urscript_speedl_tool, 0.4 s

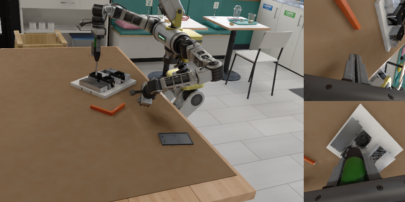R -247 575 1769, -1 100 0, -38 0 92, 37. L 18 746 1510, -28 70 66, -1 -69 73, 2. Base. Camera 818, 5 44 90, 99 -11 0

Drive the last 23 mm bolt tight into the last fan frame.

speedl(in_tool([0.000, 0.000, 0.000, 0.00, 0.00, 0.00]), a=5) # right
rq_move(255) # right
speedl(in_tool([0.081, 0.158, 0.132, -0.52, 0.33, 1.25]), a=5) # left
rq_move(244) # left
set_base([0.000, 0.000, 0.000])
